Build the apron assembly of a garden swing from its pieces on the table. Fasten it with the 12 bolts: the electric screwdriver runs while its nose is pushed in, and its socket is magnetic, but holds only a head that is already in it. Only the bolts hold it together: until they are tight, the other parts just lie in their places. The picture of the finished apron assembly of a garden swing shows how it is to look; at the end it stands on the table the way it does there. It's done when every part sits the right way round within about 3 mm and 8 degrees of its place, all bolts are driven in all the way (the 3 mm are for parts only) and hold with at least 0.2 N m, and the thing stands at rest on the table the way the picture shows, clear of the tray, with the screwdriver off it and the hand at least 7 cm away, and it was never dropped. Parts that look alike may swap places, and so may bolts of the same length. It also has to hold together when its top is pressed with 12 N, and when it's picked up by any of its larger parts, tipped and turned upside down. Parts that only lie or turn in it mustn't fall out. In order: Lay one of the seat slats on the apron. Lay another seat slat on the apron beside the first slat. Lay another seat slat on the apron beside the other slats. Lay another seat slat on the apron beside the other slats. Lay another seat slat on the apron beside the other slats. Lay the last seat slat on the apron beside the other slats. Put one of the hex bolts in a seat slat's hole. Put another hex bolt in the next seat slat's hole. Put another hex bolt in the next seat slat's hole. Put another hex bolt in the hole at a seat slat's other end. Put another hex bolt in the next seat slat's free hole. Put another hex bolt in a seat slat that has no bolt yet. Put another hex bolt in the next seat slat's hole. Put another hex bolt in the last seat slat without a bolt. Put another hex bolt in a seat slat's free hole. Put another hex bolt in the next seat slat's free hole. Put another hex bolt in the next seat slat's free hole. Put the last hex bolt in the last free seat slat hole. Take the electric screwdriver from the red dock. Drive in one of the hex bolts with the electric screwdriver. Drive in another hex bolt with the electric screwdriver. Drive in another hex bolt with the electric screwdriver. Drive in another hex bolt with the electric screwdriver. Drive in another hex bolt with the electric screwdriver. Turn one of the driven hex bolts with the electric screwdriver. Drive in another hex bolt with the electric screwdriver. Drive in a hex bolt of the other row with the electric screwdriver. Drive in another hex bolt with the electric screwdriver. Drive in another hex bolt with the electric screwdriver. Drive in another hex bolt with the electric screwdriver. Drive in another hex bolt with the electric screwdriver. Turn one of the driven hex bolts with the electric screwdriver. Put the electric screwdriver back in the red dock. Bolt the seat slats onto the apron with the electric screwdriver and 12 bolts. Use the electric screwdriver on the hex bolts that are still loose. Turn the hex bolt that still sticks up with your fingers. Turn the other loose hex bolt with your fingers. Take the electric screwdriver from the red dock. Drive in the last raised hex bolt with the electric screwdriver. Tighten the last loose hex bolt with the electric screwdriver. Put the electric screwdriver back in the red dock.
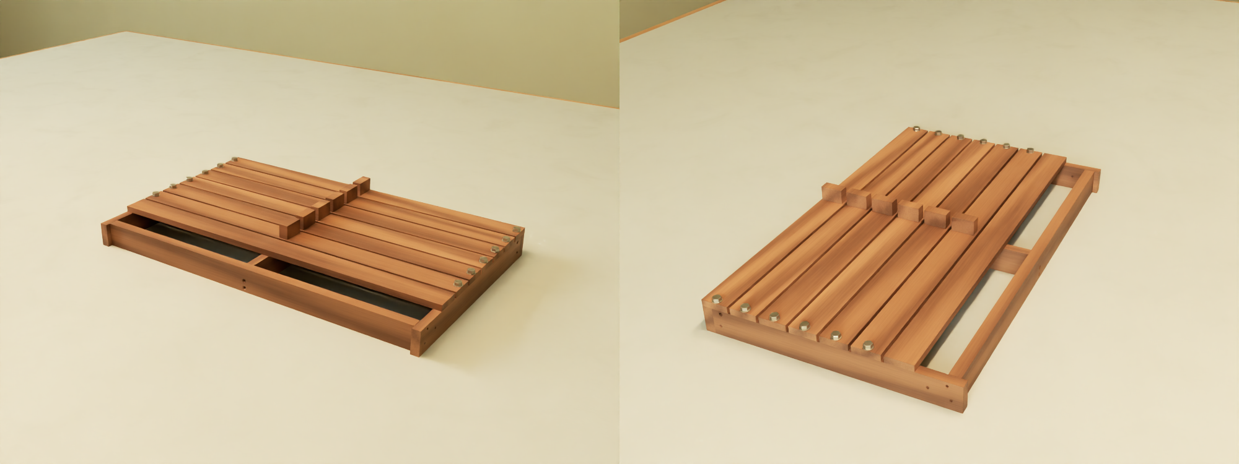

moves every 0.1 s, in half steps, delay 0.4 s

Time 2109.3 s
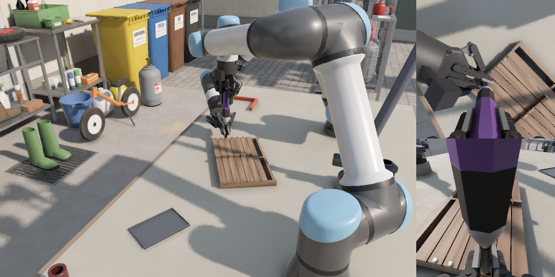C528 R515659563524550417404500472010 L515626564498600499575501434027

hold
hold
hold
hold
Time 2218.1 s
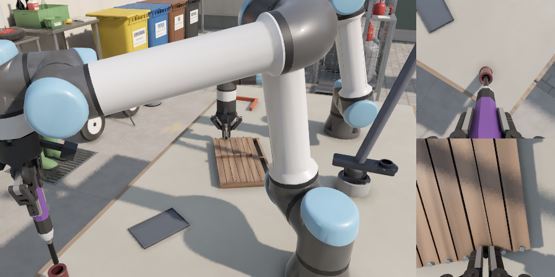C528 R516663564501600500401501512006 L417606384500600500521500402027

hold
hold
hold
L500506500
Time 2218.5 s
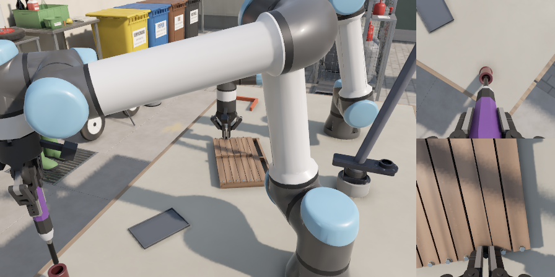C528 R516663564501600500401501512006 L417606384500600500521500402027

L499516498501500502500
L499534498
L499548498
L500556500
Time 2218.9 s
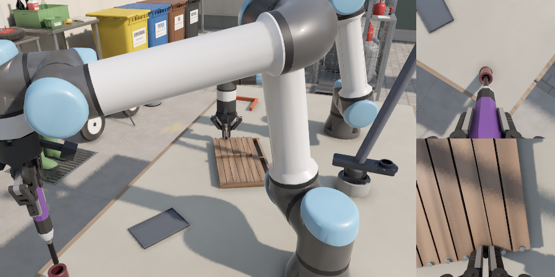C528 R516663564501600500401501512006 L417607384500600500521500402027

L500556500
L500552500
L500546500
L500540500
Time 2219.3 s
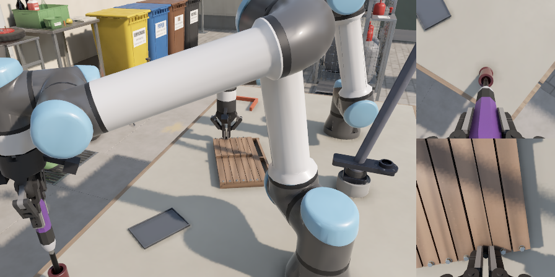C528 R516663564501600500401501512006 L417617383500600501521501402027

L500532500
L500520500
L500514500
L500510500
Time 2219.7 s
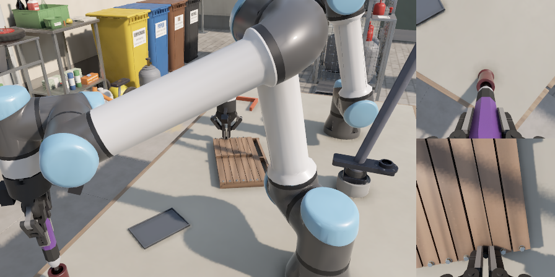C528 R516663564501600500401501512006 L417627383500600501521501402027

L500506500
hold
hold
hold
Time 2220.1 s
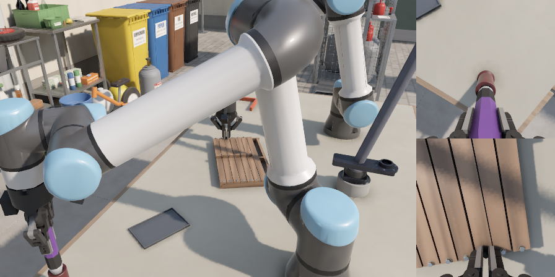C528 R516663564501600500401501512006 L417631383500600501521501402027

hold
hold
hold
hold
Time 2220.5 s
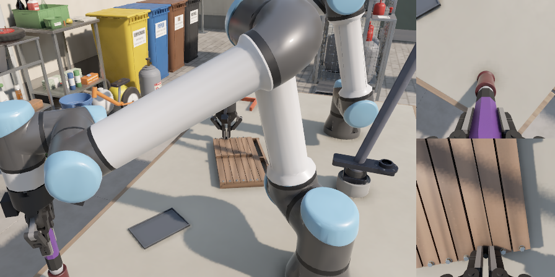C528 R516663564501600500401501512006 L417632383499600501521501402027

hold
hold
L500500500500500500523
hold
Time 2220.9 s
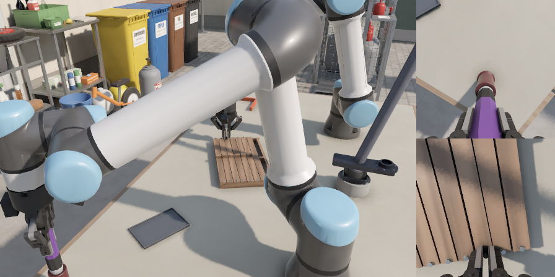C528 R516663564501600500401501512006 L417632383499600501521501402027

hold
hold
L500498500
L500484500
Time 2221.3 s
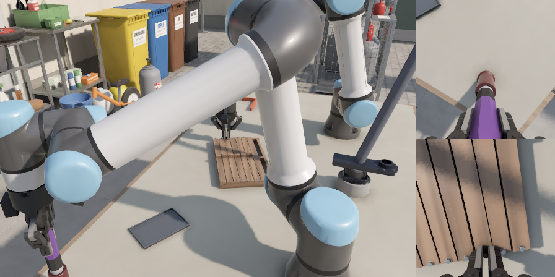C528 R516663564501600500401501512006 L417632383499600501521501402052

L500468500
L500448500
L500432500
L500416500
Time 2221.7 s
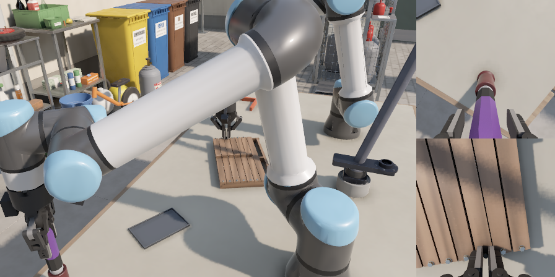C528 R516663564501600500401501512006 L417630383499600501521501402050

L500416500
L500420500
L500440500
L500468500
